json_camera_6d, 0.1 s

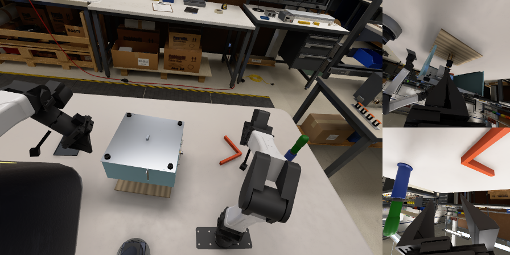R 282 81 845, 37 4 93, -90 -21 37, 62. L -349 79 642, 55 55 63, -24 -61 75, 0. Camera 1497, 12 -70 -71
{"right": {"position": [0.282, 0.081, 0.845], "rotation": [-0.212, 0.977, 0.037, -0.905, -0.211, 0.371], "gripper": 0.062}, "left": {"position": [-0.349, 0.079, 0.642], "rotation": [-0.800, 0.564, 0.204, -0.240, -0.613, 0.753], "gripper": 0.000}}

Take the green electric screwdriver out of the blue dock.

{"right": {"position": [0.320, 0.098, 0.848], "rotation": [-0.273, 0.941, 0.200, -0.844, -0.334, 0.420], "gripper": 0.062}, "left": {"position": [-0.329, 0.087, 0.631], "rotation": [-0.839, 0.454, 0.299, -0.116, -0.687, 0.717], "gripper": 0.000}}
